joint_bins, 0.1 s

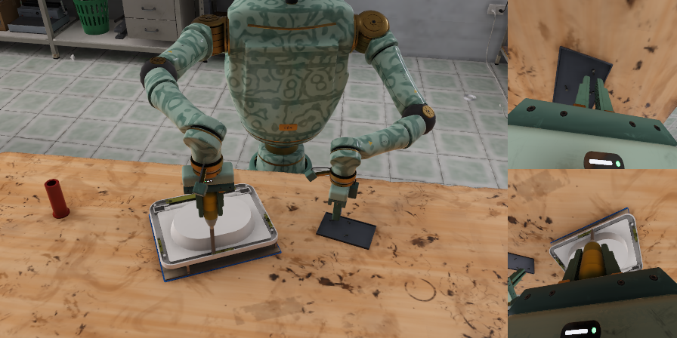R joints 102 27 -94 58 127 -107 60, 632 -237 194, 0 0 -100, 9 -100 0, 33. L joints 64 25 -71 93 96 -115 169, 485 106 35, 0 0 -100, -94 35 0, 11. Torso joints 284. Base. Camera 1461 -178 937, -80 4 -60, 5 100 0

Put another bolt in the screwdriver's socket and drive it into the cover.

128 127 128 126 128 128 127 0 128 128 128 128 128 128 128 26 128 128 128 128
